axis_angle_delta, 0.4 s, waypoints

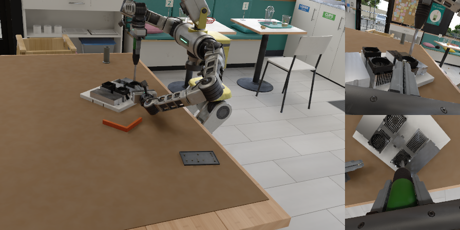R 350 -50 254, 1 1 -100, 0 -100 -1, 37. L 381 98 109, 1 -100 1, -100 -1 0, 2. Base. Camera 946 1704 818, -39 -81 -44, -92 38 11

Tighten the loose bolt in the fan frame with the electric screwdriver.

right position: -0.4 -2.4 -0.1; rotation: -0.86 0.47 0.18 0.2; gripper: 0.0
left position: 0.0 0.0 0.0; gripper: 0.5
base: 0.0 0.0 0.0
